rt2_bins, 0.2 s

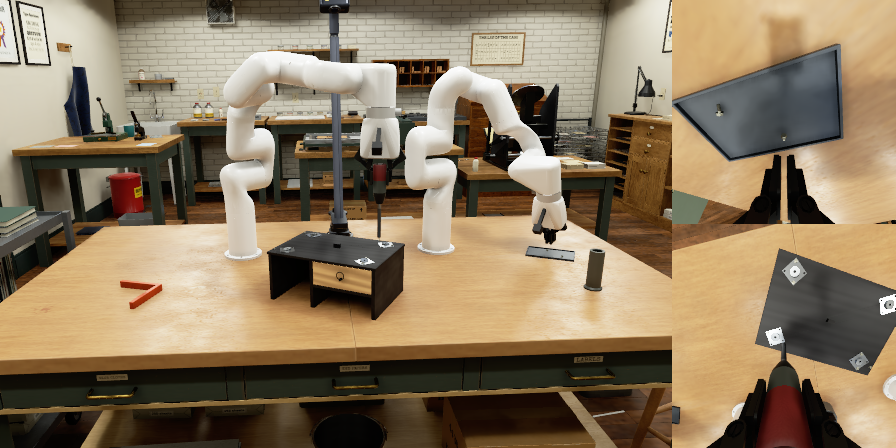R 396 90 328, 1 -1 -100, -21 -98 1, 36. L 110 703 53, -22 22 -95, -71 -70 0, 5. Camera 1756 -84 585, -96 4 -27, 5 100 -1

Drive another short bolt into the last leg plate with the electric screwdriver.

0 128 128 128 128 128 128 255 128 128 128 128 128 128 233
